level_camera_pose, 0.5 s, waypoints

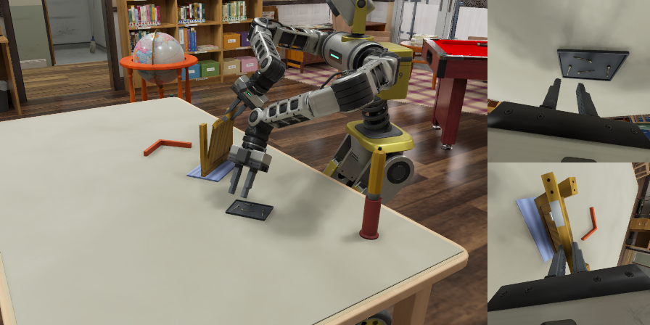R -38 423 1398, -60 76 26, -69 -66 30, 13. L -13 559 1119, -31 85 -43, 81 0 -59, 31. Base. Camera 613, 0 39 92, 100 0 0
R491606600440576526431434530013 L497640530469585457581500441031 B500500500

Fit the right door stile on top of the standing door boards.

R488605601444579525427439532000
